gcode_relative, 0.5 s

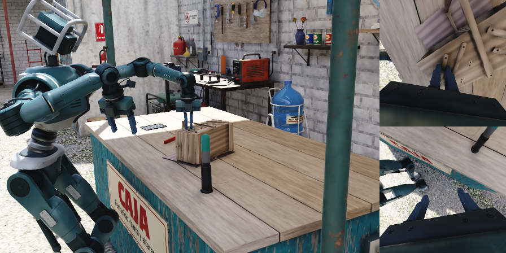R 391 -325 275, 11 32 -94, 94 -34 -1, 70. L 575 135 167, 0 0 -100, 99 11 0, 11. Base. Camera 719 -1607 599, -8 97 -24, 100 7 -3

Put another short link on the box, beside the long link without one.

T2 G91 G1 X0.1 Y0.7 Z-1.8 A0.0 B0.0 C0.0 S25.6
